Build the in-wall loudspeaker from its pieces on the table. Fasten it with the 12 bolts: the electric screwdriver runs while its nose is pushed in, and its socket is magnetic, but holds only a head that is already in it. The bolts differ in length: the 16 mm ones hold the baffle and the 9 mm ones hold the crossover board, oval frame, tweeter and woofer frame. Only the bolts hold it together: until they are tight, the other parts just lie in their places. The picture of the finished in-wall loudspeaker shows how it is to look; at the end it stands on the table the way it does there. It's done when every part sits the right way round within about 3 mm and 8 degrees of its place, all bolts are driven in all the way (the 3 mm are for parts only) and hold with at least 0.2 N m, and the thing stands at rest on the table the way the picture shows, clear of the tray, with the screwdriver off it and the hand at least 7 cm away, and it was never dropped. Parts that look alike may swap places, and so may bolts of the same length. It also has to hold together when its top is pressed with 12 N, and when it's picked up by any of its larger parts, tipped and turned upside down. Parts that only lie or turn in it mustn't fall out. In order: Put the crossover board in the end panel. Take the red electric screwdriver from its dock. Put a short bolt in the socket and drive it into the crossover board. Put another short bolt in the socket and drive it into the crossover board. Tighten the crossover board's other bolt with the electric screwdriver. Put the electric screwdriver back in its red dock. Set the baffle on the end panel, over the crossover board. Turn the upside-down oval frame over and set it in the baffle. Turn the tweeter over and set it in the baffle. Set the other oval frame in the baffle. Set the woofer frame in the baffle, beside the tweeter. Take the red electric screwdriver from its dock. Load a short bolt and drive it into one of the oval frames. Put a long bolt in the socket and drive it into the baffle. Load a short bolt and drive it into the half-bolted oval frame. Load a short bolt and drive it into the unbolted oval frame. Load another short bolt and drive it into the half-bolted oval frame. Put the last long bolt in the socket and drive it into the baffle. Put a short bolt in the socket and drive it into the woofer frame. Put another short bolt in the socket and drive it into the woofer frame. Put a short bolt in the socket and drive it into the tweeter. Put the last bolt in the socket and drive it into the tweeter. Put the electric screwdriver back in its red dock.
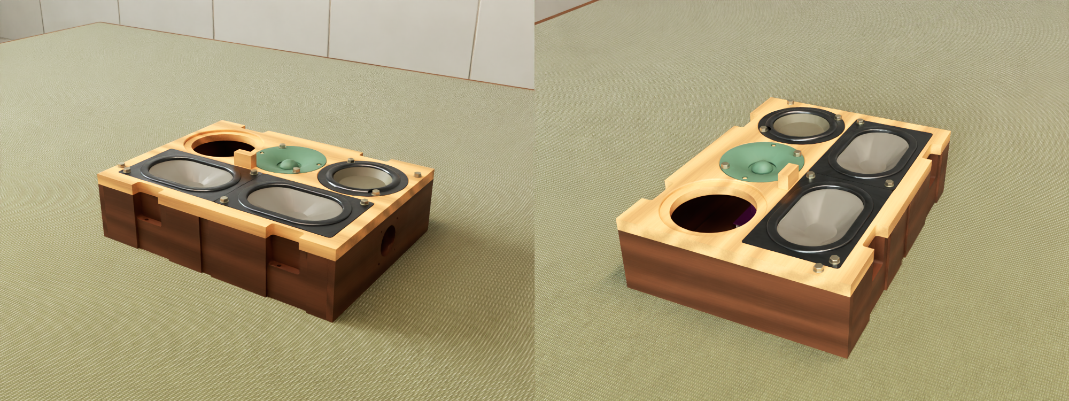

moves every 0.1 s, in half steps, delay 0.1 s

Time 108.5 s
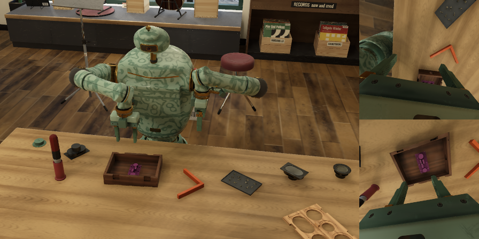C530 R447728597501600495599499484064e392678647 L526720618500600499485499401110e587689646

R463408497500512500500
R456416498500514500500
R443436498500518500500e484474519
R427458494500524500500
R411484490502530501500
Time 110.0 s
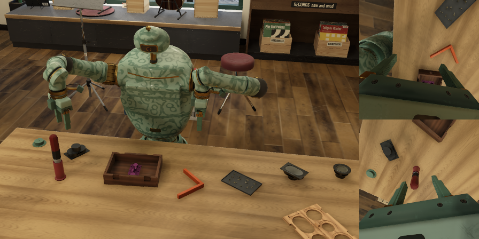C530 R384709590498600497562499422064e371669661 L526720618500600499485499401110e587689646

R441532497500518500500
R465526498499510502500
R485518499499504502500
R497508501
R499504502
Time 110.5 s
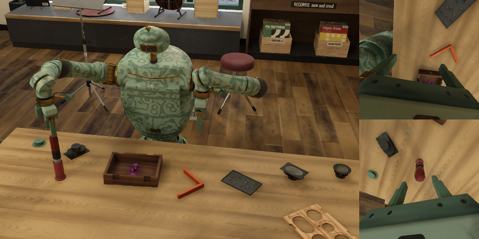C530 R373716589497600498553500415064e367674661 L526720617500600499485499401110e587689646

hold
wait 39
R502500501
R501508498
R501518498500498500500
R501534498500496500500
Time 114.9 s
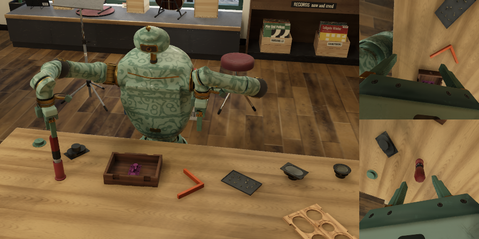C530 R373717589497600498553500415064e367674661 L526720618500600499485499401110e587689646

R502550501500496500500
R500562500
R500566500
R500564500
R502560501
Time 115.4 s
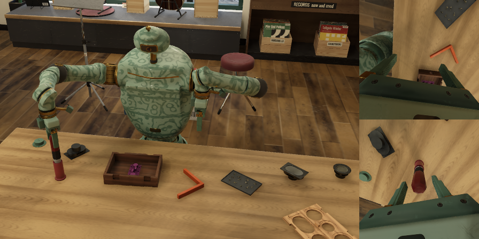C530 R373730589497600498555500416064e363681661 L526720617500600499485499401110e587689646

R501544503
R501526503
R499510502
hold
hold
